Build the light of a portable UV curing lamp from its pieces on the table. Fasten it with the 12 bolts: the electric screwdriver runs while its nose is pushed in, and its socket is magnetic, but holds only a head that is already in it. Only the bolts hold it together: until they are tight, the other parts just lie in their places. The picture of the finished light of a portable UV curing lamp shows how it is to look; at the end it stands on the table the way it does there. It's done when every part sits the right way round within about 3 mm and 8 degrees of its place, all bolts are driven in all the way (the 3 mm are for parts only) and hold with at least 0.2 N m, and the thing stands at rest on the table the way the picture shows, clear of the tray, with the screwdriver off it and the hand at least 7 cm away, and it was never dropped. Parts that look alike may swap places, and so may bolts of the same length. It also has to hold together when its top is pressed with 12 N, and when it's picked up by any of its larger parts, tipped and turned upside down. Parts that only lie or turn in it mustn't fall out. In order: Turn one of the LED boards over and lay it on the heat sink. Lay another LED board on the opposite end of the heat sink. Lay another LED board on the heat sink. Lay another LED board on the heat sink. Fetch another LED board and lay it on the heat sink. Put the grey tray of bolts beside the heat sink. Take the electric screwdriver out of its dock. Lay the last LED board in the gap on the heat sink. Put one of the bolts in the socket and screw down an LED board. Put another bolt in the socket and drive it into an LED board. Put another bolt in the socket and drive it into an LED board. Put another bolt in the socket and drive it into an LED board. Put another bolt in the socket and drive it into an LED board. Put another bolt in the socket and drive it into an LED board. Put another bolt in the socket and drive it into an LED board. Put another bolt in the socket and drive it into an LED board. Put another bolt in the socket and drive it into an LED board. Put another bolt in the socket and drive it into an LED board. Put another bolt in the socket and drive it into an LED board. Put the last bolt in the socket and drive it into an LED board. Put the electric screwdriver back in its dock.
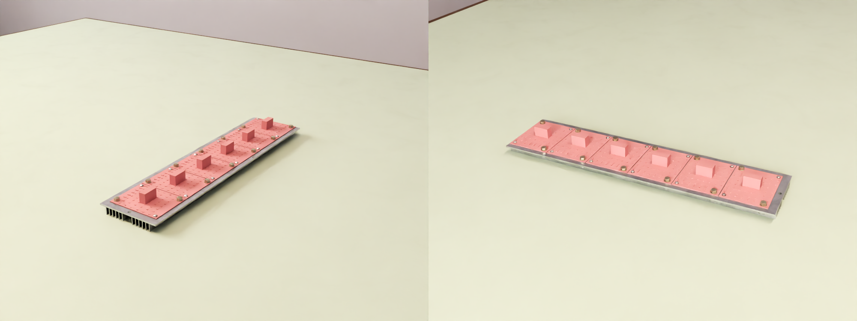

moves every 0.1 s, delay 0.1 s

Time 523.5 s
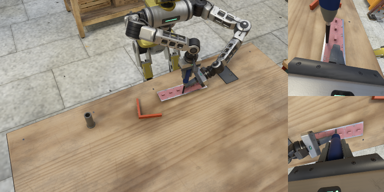C554 R562740458500600500406500466032e493672472 L566772466419554478474500597000e652715531

hold
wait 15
R500501500
R500499499
R500495499
R500490500
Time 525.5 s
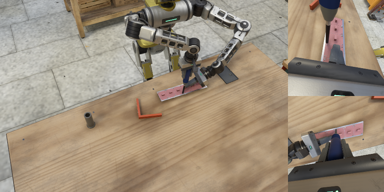C554 R562739458500600500406500466032e493672472 L566772466419554478474500597000e652715531

R501483500
R501481500 L501501501
R500484500 L501498500
R500487500 L501494500
R500490500 L500489500
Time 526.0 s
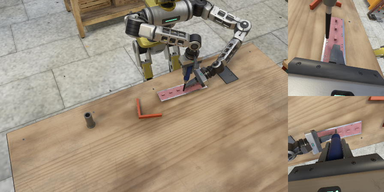C554 R562733457500600500406500466032e492669473 L566772466419554479474500597000e652714531

R500494500 L500489500
R500497500 L500491500
L500494500e500492499
L500497500
R500499500
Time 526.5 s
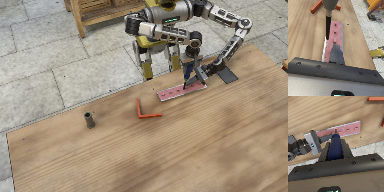C554 R562730457500600500406500466032e492668474 L566767466419554479474500597000e652711531

hold
L500500500
hold
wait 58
L505499503501497497500
L510498507502494493514
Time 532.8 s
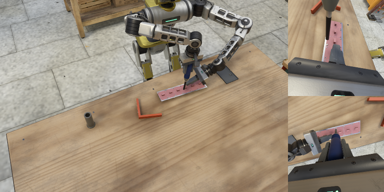C554 R562730457500600500406500466032e492669474 L567767466419555478474500597000e652710531

R503496503 L518496514505490487507
R508494506 L527496519508485482500e497437509
R514490509 L533494523510481479497e487427510
R518488511 L535493527513480478506e476425510
R522485514 L537493528516478478500e471434511
